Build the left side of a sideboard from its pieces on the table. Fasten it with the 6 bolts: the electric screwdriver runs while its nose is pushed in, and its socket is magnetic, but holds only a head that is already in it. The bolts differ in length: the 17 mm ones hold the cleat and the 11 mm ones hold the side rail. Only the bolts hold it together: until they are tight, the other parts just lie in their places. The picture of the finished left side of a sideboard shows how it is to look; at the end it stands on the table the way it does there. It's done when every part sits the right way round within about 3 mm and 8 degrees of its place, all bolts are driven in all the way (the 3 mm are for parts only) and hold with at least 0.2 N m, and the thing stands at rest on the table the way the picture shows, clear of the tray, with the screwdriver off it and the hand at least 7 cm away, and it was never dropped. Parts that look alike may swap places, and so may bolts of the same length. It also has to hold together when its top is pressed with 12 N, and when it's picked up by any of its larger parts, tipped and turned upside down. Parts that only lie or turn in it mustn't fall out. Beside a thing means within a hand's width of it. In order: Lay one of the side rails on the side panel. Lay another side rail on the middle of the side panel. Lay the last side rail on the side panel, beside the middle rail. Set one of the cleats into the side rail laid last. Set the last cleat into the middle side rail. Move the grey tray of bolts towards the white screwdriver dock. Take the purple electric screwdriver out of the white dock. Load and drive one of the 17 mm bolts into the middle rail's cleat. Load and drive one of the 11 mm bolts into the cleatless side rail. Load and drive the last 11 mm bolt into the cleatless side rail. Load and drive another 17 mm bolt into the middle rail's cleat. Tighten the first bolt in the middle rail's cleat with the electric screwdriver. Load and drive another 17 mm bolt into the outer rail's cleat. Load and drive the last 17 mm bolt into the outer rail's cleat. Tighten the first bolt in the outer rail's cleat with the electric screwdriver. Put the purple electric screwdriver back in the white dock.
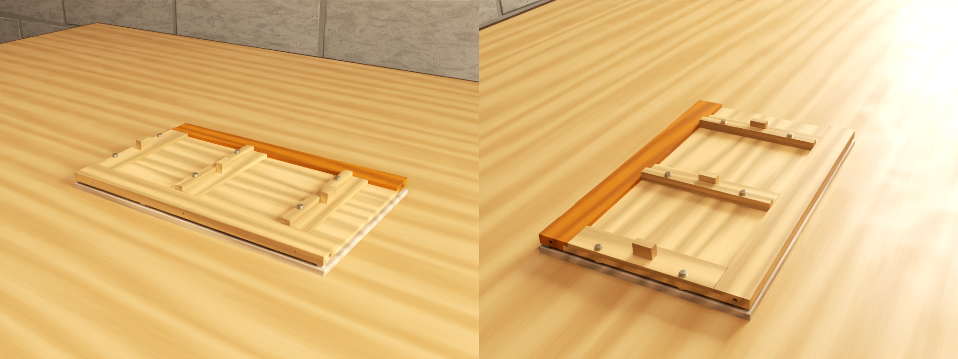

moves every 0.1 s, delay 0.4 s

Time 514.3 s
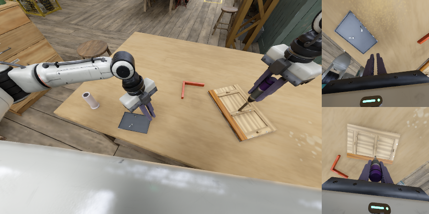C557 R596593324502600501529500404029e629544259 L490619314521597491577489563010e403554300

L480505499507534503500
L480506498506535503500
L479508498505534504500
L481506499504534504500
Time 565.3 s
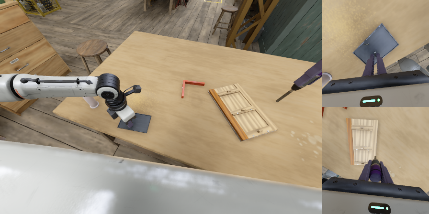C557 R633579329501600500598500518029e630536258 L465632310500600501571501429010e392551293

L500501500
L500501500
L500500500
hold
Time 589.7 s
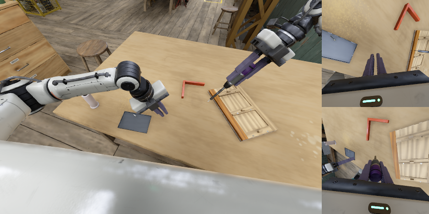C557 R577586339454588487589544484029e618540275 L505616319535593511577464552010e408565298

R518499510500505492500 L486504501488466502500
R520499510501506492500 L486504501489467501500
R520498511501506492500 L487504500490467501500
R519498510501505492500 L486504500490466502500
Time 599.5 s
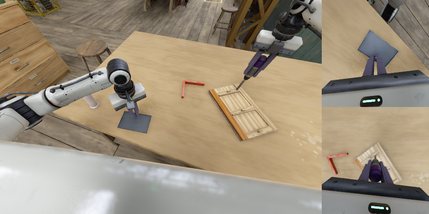C557 R609596361501600502588500453029e605534286 L471626319500600501416501446010e403572291

R500500501
R499501501
hold
R500501500
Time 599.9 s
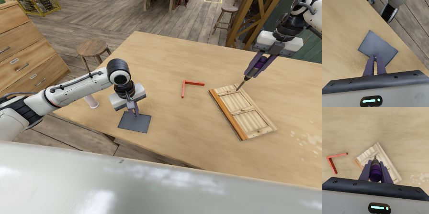C557 R610597361500600502588501453029e605534285 L471626319500600501416501446010e403572291

hold
R500500500
hold
hold
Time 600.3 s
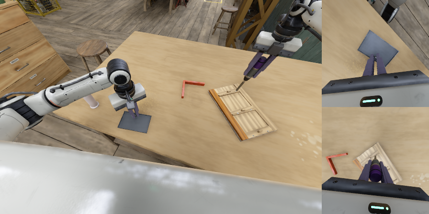C557 R610597361500600501588500453029e605535286 L471626319500600501416501446010e403572291

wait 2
R500500500
R500503500
R500505500
R500506500
R500507500
R500507500
R500507500
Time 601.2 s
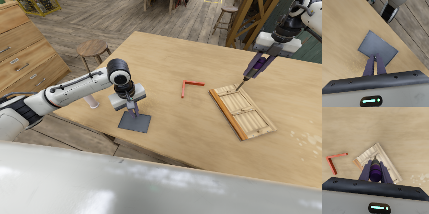C556 R610598361500600502588500453029e605535286 L471626319500600501416501446010e403572291

R500507500
R500508500
R501508499
R501508499
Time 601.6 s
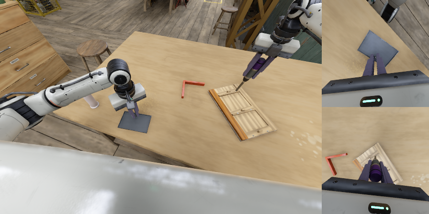C556 R610599361501600502588500453029e605535286 L471626319500600501416501446010e403572291

hold
R501509500 L500500501
hold
R501509501
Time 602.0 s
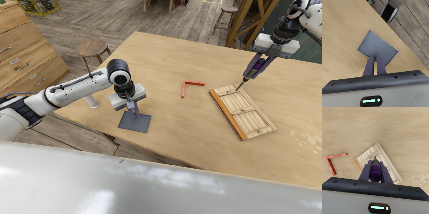C556 R610599361500600502588501453029e605536286 L471626319500600501416501446010e403572291

hold
R500509501
R499509501
hold
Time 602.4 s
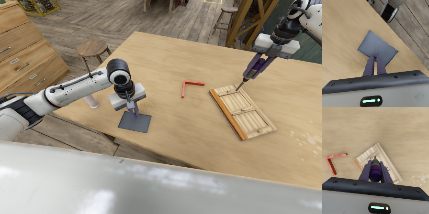C556 R610599362500600502588501453029e604536287 L471626319500600501416501446010e403572291

R499509500500500500500
R499509499
R500509499
R501509499
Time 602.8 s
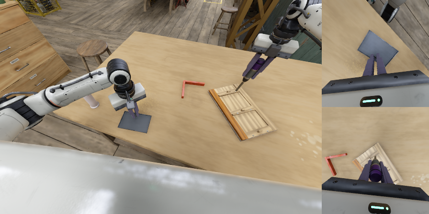C556 R610599362501600501588500453029e604536287 L471626319500600501416501446010e403572291

hold
R501510500
hold
hold
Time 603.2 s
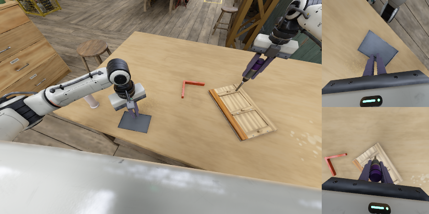C556 R610599361501600502588500453029e605536286 L471626319500600501416501446010e403572291

hold
hold
hold
hold
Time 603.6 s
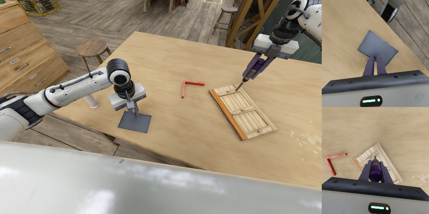C556 R610600361501600502588500453029e605536286 L471626319500600501416501446010e403572291

hold
hold
hold
hold
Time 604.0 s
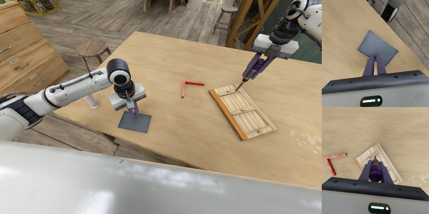C556 R610600361501600502588500453029e605536286 L471626319500600501416501446010e403572291

R501510500
hold
hold
hold
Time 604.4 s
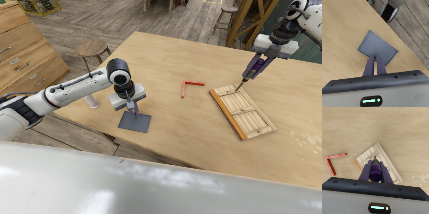C556 R610600361501600502588500453029e604536286 L471626319500600501416501446010e403572291

hold
hold
hold
hold
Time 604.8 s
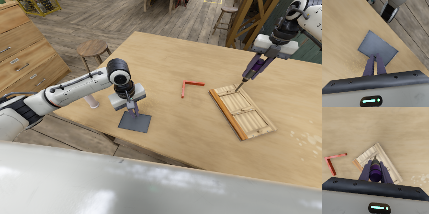C556 R610600362501600502588500453029e604536287 L471626319500600501416501446010e403572291

hold
R500510500
hold
hold
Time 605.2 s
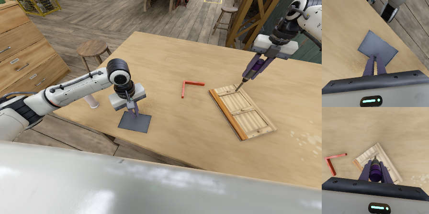C556 R610600362501600502588500453029e604536286 L471626319500600501416501446010e403572291

hold
hold
hold
hold
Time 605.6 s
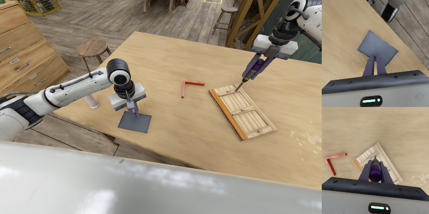C556 R610600362501600502588500453029e604536287 L471626319500600501416501446010e403572291

hold
hold
hold
R501510500
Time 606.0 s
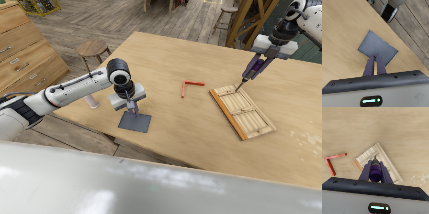C556 R610600362501600502588500453029e604536287 L471626319500600501416501446010e403572291

hold
hold
hold
hold
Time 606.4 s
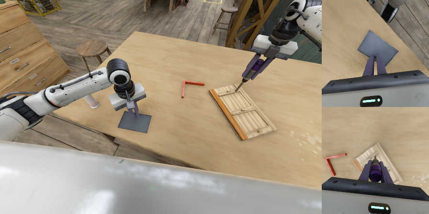C556 R610600362501600502588500453029e604536287 L471626319500600501416501446010e403572291

hold
hold
hold
hold
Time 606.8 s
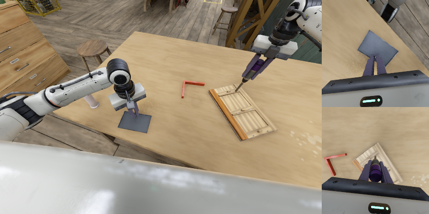C556 R610601362501600502588500453029e604536287 L471626319500600501416501446010e403572291

hold
hold
R500510500
hold
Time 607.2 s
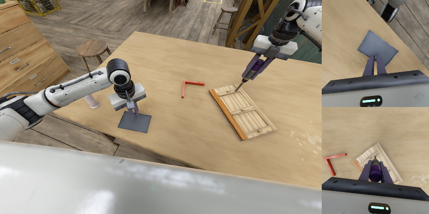C556 R610601362501600501588500453029e604536287 L471626319500600501416501446010e403572291

hold
hold
hold
R501509500
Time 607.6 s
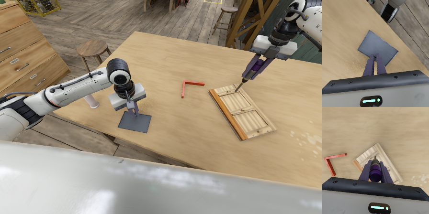C556 R610601362501600502588500453029e604536287 L471626319500600501416501446010e403572291

hold
hold
R500510500
hold
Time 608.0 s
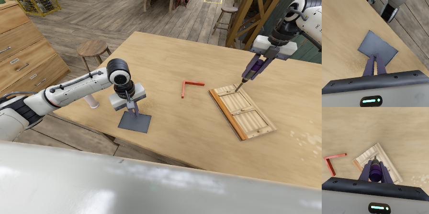C556 R610601362501600501588500453029e604536287 L471626319500600501416501446010e403572291

hold
R501509500
hold
hold
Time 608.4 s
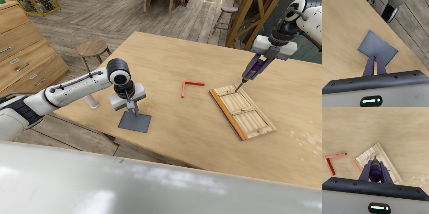C556 R610601362501600502588500453029e604536287 L471626319500600501416501446010e403572291

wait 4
R500508500
R500506500
R501504500
R501502499501500501500
R504502495504500503500
R508504491509500507500
R511505488512500510500
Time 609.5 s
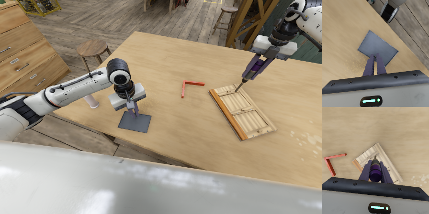C556 R610601361501600501588500453029e604536286 L471626319500600501416501446010e403572291

R511505487513500511500
R510506487513501510500
R509507488513501509500
R507505491510500507500
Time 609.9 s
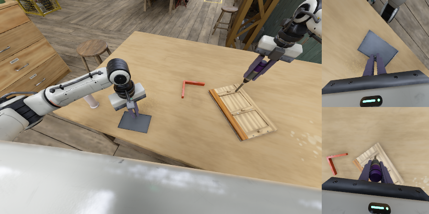C556 R612600359493599511588511454029e619539274 L471626319501600501416501446010e403572291

R504502496505500504500
R501499499
R500496500
R500493500
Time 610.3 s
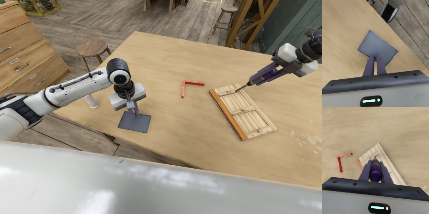C556 R616602353478592531584534458029e631544257 L471626319500600501416501446010e403572291

R501492501
R500492500
R499493500
R500494500
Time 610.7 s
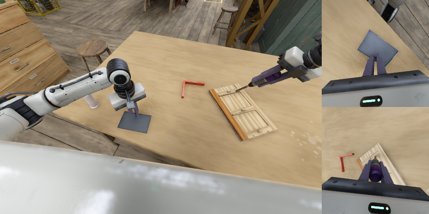C557 R617601352476591533583537459029e631543256 L471626319500600501416501446010e403572291

hold
hold
hold
hold
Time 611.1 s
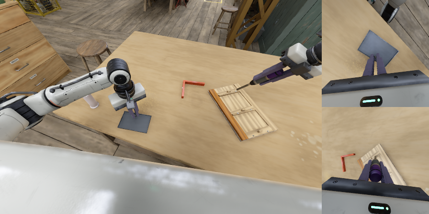C557 R617598352476591533583537459029e631542256 L471626319500600501416501446010e403572291

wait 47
L500501500
L500503500
L500504500
L500505501
L500505501499500500500
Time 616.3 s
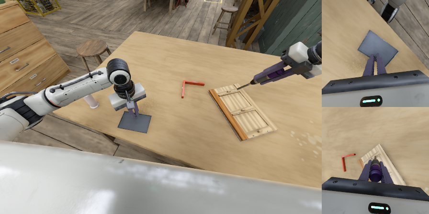C557 R617598352476591533583537459029e631542256 L471626319500600501416501446010e403572291

L500505501
L500506500
L500506500
L499506500
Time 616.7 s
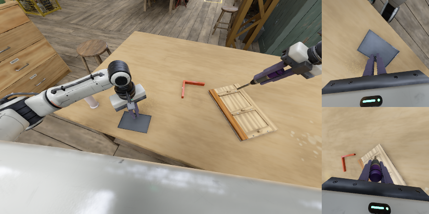C557 R617598352476591533583537459029e631542256 L471628319500600500416500446010e403573291

L499505500
L500504500
hold
L501501500
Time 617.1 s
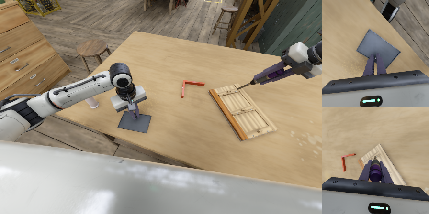C557 R617598352476591533583537459029e631542256 L470631320500600500416500446010e403574290

L500501500
L500502500
hold
L500501500
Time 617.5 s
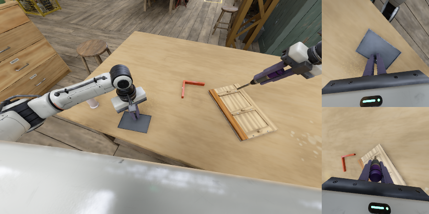C557 R617598352476591533583537459029e631542256 L471632320500600500416500446010e403574290

L500502500
L500500500
hold
hold
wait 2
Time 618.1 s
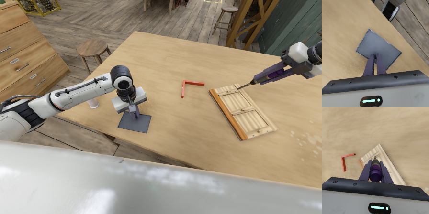C557 R617598352476591533583537459029e631542256 L471633320500600500416500446010e403574290

hold
hold
L500500500500500500497
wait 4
L500500500500500500497
hold
L500496500500496500500
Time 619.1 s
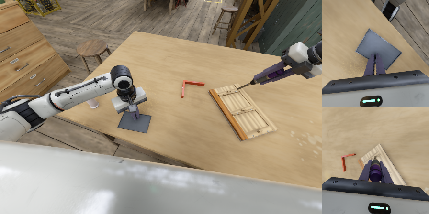C557 R617598352476591533583537459029e631542256 L471633320500600500416500446007e403574290

L500491500501489500500
L500492499501479500500
L499497497500470500500
L499504497500475500500
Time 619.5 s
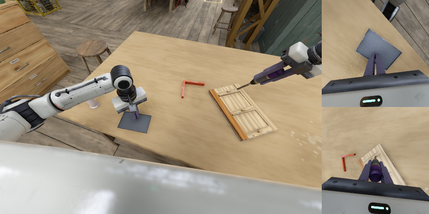C557 R617598352476591533583537459029e631542256 L471632320500600500417500444006e403574290

L499508498500487500500
L500506500500495500500
L500503500500498500503
hold
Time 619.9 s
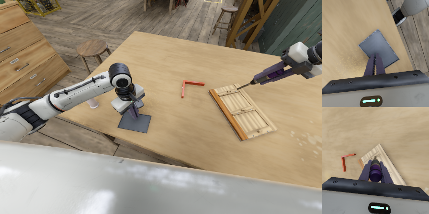C557 R617598352476591533583537459029e631542256 L471631319500600500442500418006e404577288

hold
hold
hold
hold
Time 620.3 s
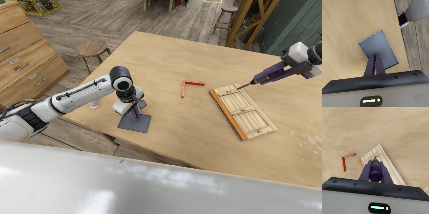C557 R617598352476591533583537459029e631542256 L471633319500600500447500415006e404578288

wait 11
L500499500
R500492500 L500495500
R500483500 L500488500500499500500
R501473500493500495500 L497484501500492500500e497493504
R501465502485500489500 L493484502500484500500e492486504
R501467500481500487500 L488488504500482500500
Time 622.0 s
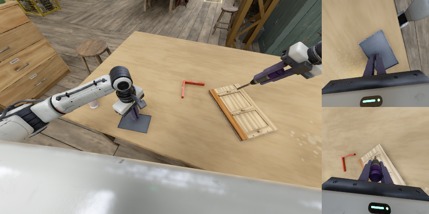C557 R617598352476591533583537459029e631542256 L471632319500600500446500416008e404577288

R504475495482500487500 L486493505500483499500
R506484492486500489500 L489500503500487500500
R504488493491500492500 L495505501500491500500
R502493496495500496500 L498505500500495500500e497499499
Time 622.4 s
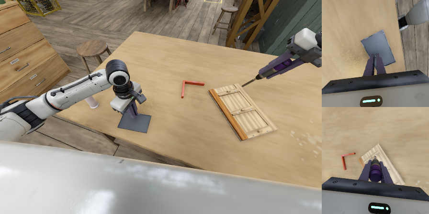C557 R617586353485597519586522454029e623533269 L469626319500600501461501408008e401573289

R501497499
hold
hold
hold
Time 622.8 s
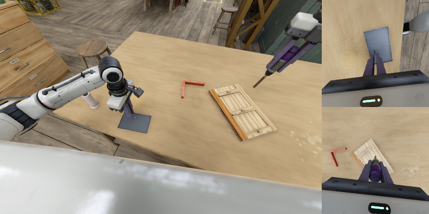C557 R619579350500600501588501452029e615528277 L465626321501600501478501402008e399573287

hold
hold
hold
hold
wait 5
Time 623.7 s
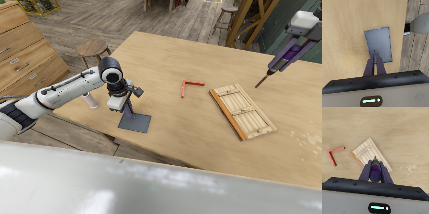C557 R619579350500600500588500452029e615528277 L465626321500600501478501402008e399573288

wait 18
L500501500
L500504500
L500506499499499500500
L500506499
L500505500500499500500
L500505500
L500506500
L500506500
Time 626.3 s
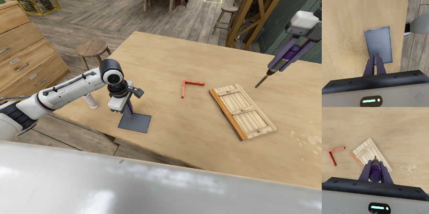C557 R619579350500600500588500452029e615528277 L465628320500600500479500402008e399574287

L500505500
L500505500
L500504500
L500502500
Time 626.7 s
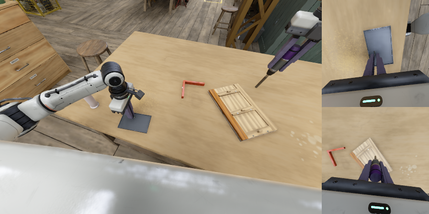C557 R619579350500600500588500452029e615528277 L465631321500600500480500402008e399574287

L501502500
hold
L500501499
L500501499
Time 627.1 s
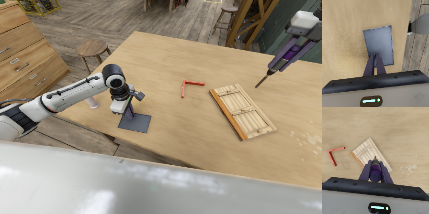C557 R619579350500600500588500452029e615528277 L465632321500600500480500402008e399575286

L500502500
L500500500
hold
hold
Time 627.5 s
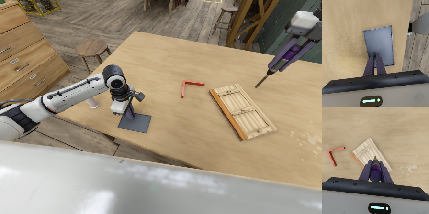C556 R619579350500600500588500452029e615528277 L466633321500600500480500402008e399575286

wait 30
L500501500500500500492
hold
hold
hold
hold
hold
hold
hold
hold
